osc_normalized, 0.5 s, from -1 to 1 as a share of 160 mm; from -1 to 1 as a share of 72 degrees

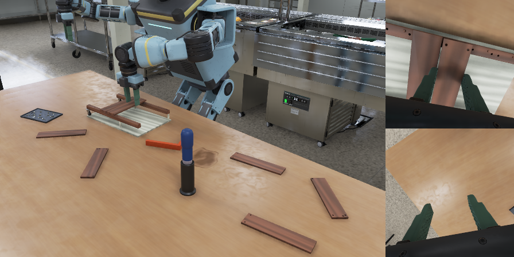R 441 -390 252, 0 0 -100, 26 97 0, 60. L 459 154 70, -5 0 -100, -14 99 1, 42. Base. Camera 1232 1317 619, -62 -65 -44, -72 70 0

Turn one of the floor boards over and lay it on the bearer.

[0.000, 0.000, 0.000, 0.000, 0.000, 0.000, -0.10, -0.005, 0.000, 0.013, 0.000, 0.000, 0.000, -0.04, 0.000, 0.000, 0.000]
